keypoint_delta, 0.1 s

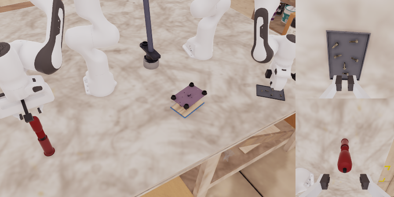R -445 686 623, 0 100 0, -88 0 -48, 58. L 683 883 1018, 0 100 0, -22 0 -98, 11. Camera 1705, 0 70 72, 100 0 0

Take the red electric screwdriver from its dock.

R500519500500500499500500499 L500500500
